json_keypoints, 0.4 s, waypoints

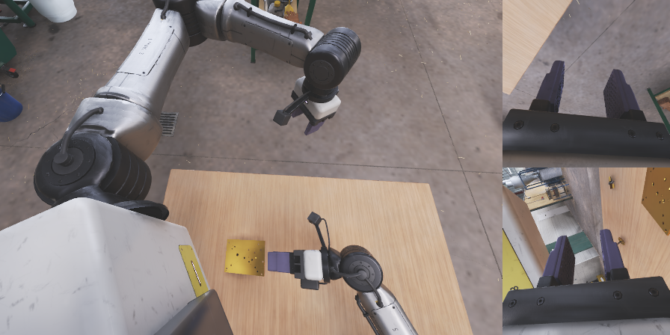R 223 -3 195, -81 47 -35, 31 -17 -93, 34. L 449 251 285, 0 0 -100, 0 100 0, 50. Base. Head 62 68. Camera 187 50 702, 17 33 -93, 88 -47 0
{"right": {"points": [319.7, -59.7, 237.2, 214.4, 1.3, 219.7, 231.1, -7.8, 169.5]}, "left": {"points": [448.5, 250.2, 404.8, 448.7, 285.6, 285.0, 448.8, 215.7, 284.7]}, "base": [0.0, 0.0, 0.000], "head": [1.085, 1.187]}

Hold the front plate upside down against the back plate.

{"right": {"points": [317.7, -54.9, 177.0, 215.1, 6.4, 153.0, 228.7, -2.3, 112.4]}}
